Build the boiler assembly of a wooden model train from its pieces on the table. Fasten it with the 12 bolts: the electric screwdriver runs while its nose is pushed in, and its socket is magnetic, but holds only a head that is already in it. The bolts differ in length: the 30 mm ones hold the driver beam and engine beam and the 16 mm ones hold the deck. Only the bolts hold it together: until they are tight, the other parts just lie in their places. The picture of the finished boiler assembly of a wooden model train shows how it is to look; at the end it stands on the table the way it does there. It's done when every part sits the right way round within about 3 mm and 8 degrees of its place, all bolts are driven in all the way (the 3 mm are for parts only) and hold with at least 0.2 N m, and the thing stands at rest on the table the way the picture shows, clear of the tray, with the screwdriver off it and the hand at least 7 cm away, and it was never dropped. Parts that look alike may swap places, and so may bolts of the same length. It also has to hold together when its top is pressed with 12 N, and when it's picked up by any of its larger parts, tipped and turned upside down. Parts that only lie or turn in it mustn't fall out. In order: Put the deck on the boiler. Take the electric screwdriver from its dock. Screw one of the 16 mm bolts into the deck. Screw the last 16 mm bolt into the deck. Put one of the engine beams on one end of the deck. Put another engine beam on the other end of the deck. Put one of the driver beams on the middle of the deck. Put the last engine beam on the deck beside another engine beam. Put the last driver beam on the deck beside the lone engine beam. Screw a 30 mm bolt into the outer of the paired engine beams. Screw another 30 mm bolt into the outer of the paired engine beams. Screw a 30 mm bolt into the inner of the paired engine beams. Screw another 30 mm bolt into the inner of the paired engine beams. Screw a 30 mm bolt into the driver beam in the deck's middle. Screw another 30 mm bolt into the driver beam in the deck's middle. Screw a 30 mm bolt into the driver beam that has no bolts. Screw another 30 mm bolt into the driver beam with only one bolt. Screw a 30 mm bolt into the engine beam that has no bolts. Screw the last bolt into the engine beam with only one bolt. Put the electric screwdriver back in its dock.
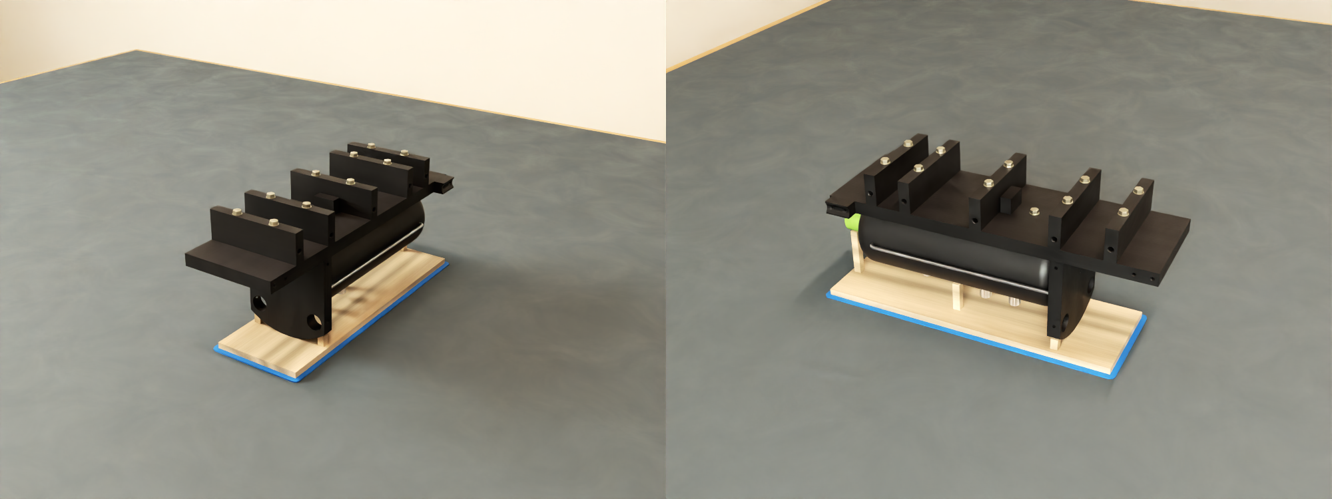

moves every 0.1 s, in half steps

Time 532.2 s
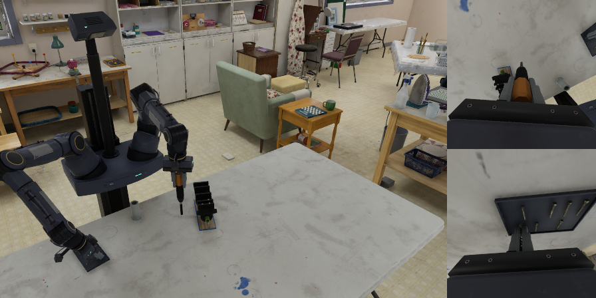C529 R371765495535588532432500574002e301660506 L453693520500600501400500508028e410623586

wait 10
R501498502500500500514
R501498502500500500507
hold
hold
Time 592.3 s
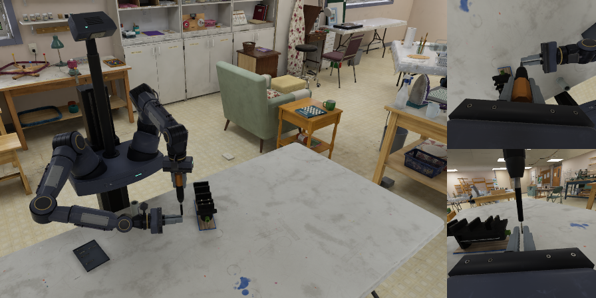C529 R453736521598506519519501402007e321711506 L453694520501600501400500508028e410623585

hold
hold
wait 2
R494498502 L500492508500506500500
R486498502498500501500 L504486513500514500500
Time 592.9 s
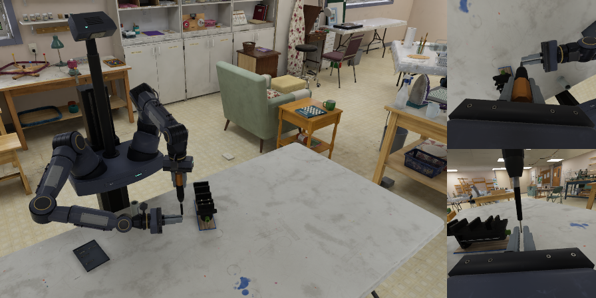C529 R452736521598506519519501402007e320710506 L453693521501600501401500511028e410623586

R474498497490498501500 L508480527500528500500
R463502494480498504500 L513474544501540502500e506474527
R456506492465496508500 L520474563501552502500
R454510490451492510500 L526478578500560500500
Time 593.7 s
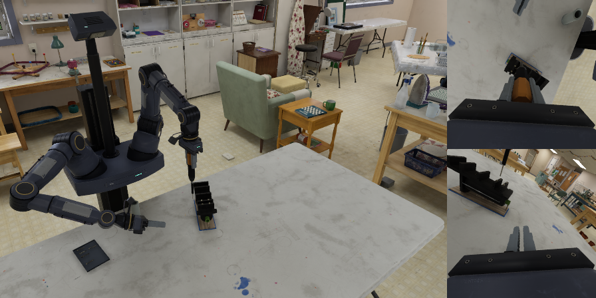C529 R435740515594529519532447421007e308692503 L463687548500600501437499578028e416608609

R455512488439478513500 L528504585500564500500
R455514488440476515500 L526510576500560500500
R457514487442474514500 L521516559501550502500
R454514486444472514500 L516520543501540502500
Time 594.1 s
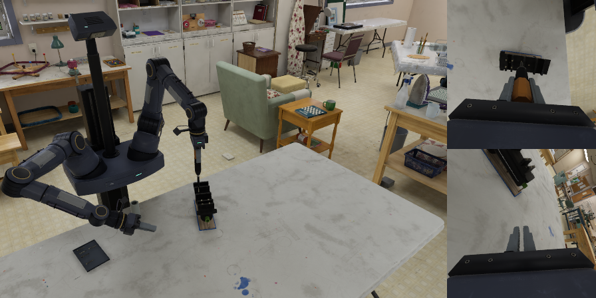C529 R424743512586548517551421465007e307676503 L469691566500600500481500598028e422604622

R454514486446468513500 L509520524500526500500
R454514486446468515500 L503514512500514500500
R452514485446466515500 L502508506
R450514485448462515500
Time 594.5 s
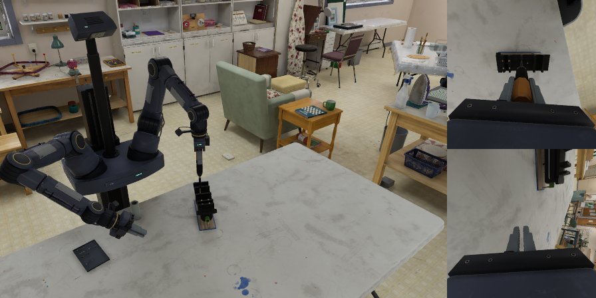C529 R414747508576564515562423513007e308662505 L470694568499600500490499600028e424604623

R452514486452460516500 L499498502
R454514486453458518500
R452514485453454518500 L499498502
R452514486457454516500
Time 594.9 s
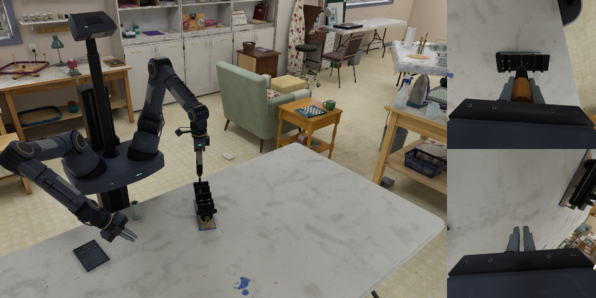C529 R404750505563577513558443558007e311651508 L470694568499600500490499600028e424604623

R452514485459452516500
R452512486461450517500
R451510487464450519500
R451508487466448518500
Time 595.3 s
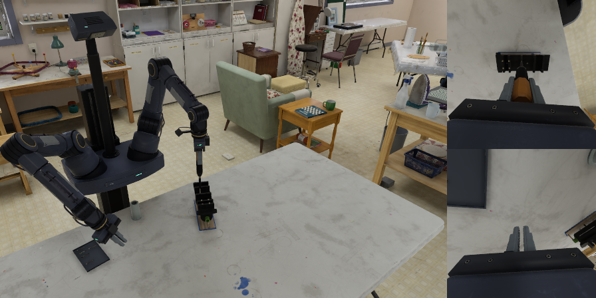C529 R393753501548587510534471590007e313645510 L470694568499600501490499600028e424604623

R452510486468448519500
R452512485470446519500
R450510485472442520500
R448510484476442519500e498498501
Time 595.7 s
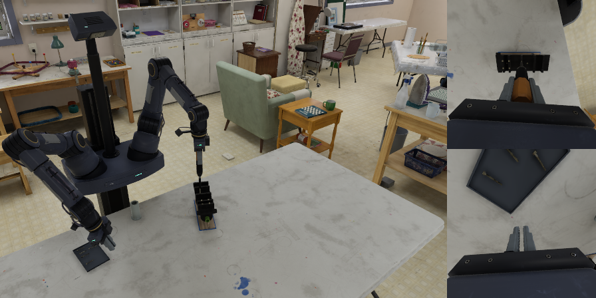C529 R383755498533594507500492600007e315641512 L470694568499600501490499600028e424604623

R451510487479442521500
R451512489481442522500
R451510487483440521500
R451510487485442521500
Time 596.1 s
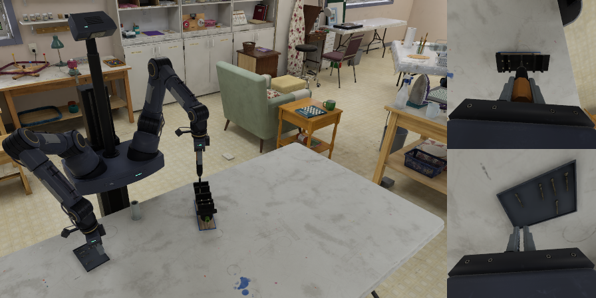C529 R371758494514599504451504587007e315641512 L470694568499600501490499600028e424604623

R453508488489446520500
R459506489493452519500
R470504490496466514500
R482502495496478507500
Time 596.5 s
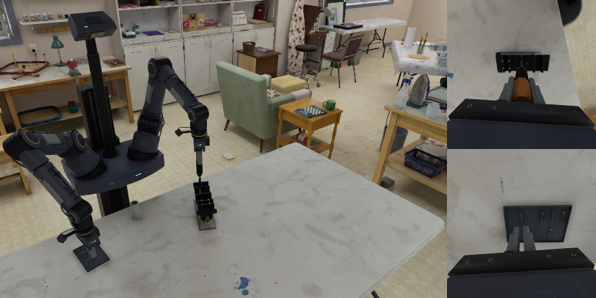C529 R363760491501600501426500567007e316642512 L470694568499600501490499600028e424604623

R491500498497490503500
hold
hold
hold
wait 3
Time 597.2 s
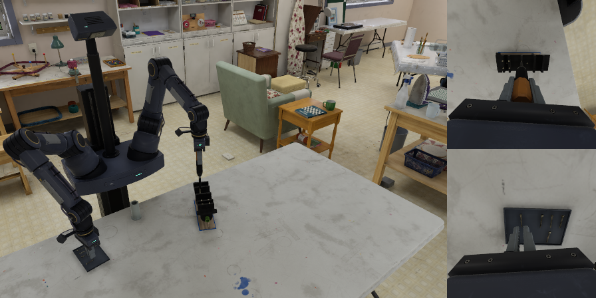C529 R363760491500600500424500565007e316641512 L470694568499600500490499600028e424604623

R499498502
Re495506497
hold
hold
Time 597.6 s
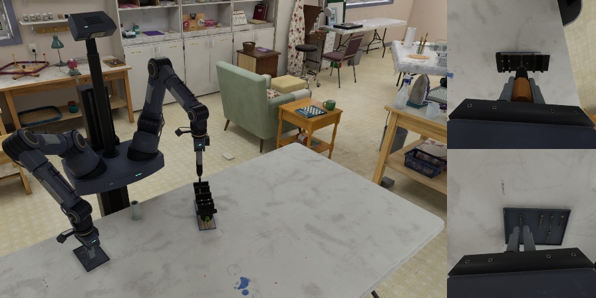C529 R363760491500600500424500565007e315642512 L470694568499600500490499600028e424604623

R501498502
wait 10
R498502501
R498510501
R496516501500502500500 L499498502
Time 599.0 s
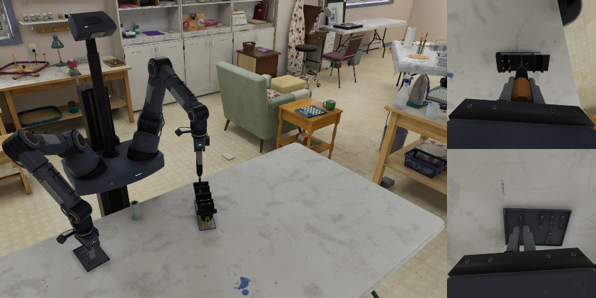C529 R363761491500600500424500565007e315643511 L470694568499600500490499600028e424604623

R496518501 L499500504
R498516501
R500512500 L501500502
R500506500 L500502500
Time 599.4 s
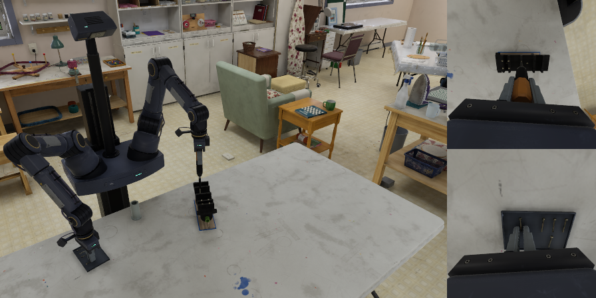C529 R362764491500600500425500566007e316645510 L470695568499600500490499600028e424604623

R500504500
R501504502 L499500502
R499506502 L499502502
R499504502
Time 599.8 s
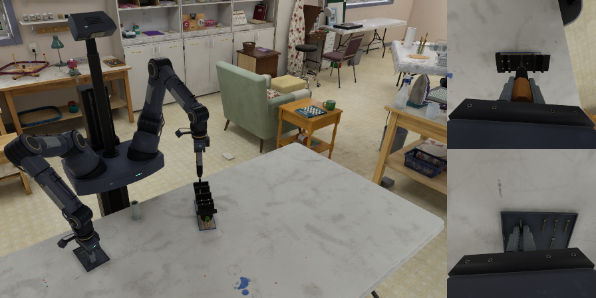C529 R362766491500600500425500566007e317646509 L470696568499600500490499599028e424604623

hold
R501500502
hold
hold
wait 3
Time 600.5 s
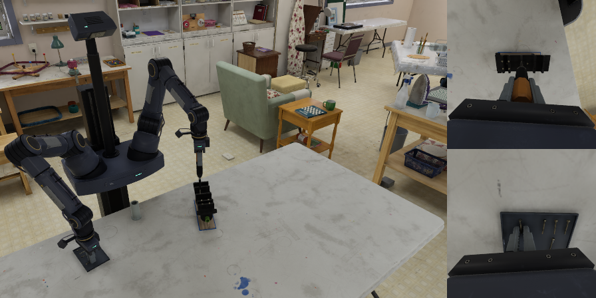C529 R362766491500600500425500566007e317646509 L470696568499600501490499600028e424604623

hold
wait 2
R501500502500500500493 L499498502
L499502502
L499508504
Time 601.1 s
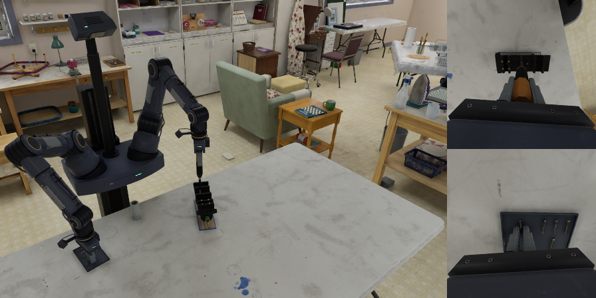C529 R362766491500600500425500566007e317646509 L470696568500600500490499600028e424604623

L499514502
L498514501
L499512502
L501510502
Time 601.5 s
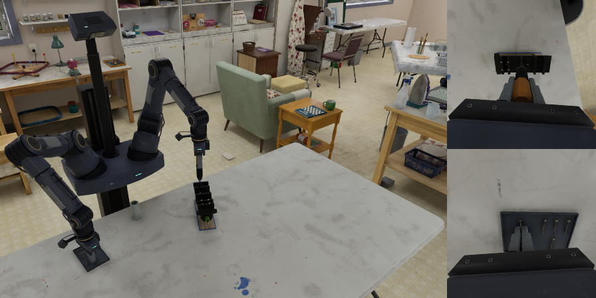C529 R362766491500600500425500566002e317646509 L470699568500600500490500600028e425605621

hold
L500500500
L501498502
L499498504
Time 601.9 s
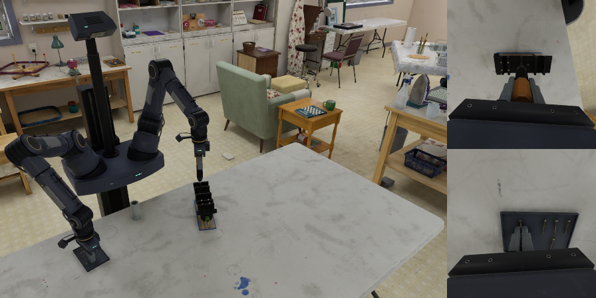C529 R362766491500600500425500566002e317646509 L470701568499600501490499600028e425605620

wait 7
L499498502
hold
hold
L501498502
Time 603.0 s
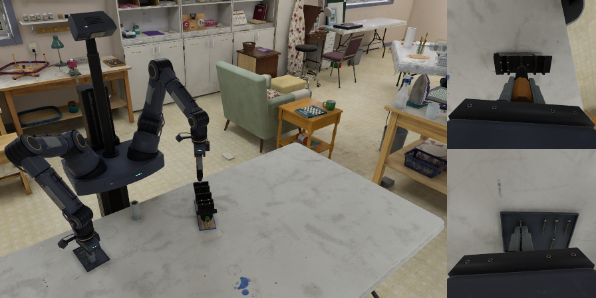C529 R362766491500600500425500566002e317646509 L470701568500600500490500600028e425605621

hold
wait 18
R499498502 L499500502
R499492502 L499502502
R501482504501506498500 L499504502
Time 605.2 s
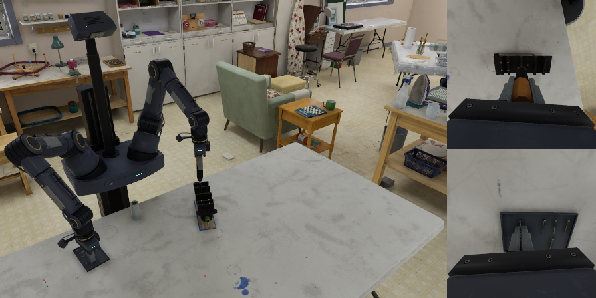C529 R362766491500600500425500566002e317646510 L470701568499600500490499600028e425605621

R504468507503514495500 L499508502
R508454514504526491500 L499508502
R513444525506540486500
R521440538509552481500 L499506502
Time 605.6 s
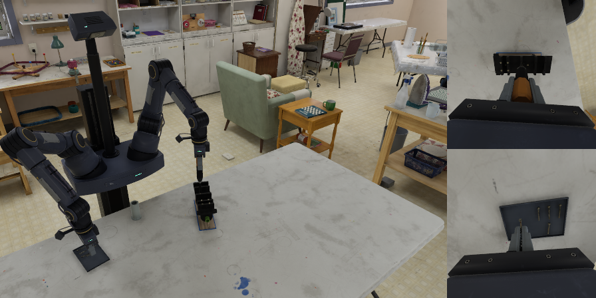C529 R364757494508600502440503580002e313639514 L470702568500600501490499600028e425605620

R530442546510558478500
R535446550515560479500 L499506502
R540450553519560478500
R543456554521558479500
